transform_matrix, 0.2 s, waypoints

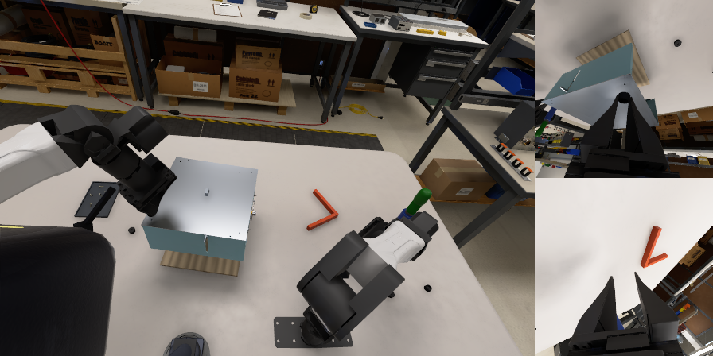R 256 -428 846, 63 2 -78, 58 66 48, 34. L 251 107 990, 28 -28 -92, 70 71 0, 18. Camera -126 -86 1497, 70 -11 -71, -4 -99 12
right matrix: -0.525 0.577 0.626 0.256 0.748 0.664 0.016 -0.428 -0.406 0.476 -0.780 0.846; gripper: 0.034
left matrix: -0.654 0.701 0.284 0.251 0.642 0.713 -0.281 0.107 -0.400 -0.001 -0.917 0.990; gripper: 0.018

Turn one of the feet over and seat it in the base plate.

right matrix: -0.630 0.627 0.460 0.194 0.636 0.755 -0.158 -0.496 -0.446 0.193 -0.874 0.826
left matrix: -0.654 0.701 0.285 0.250 0.642 0.713 -0.281 0.107 -0.400 -0.001 -0.916 0.990; gripper: 0.015
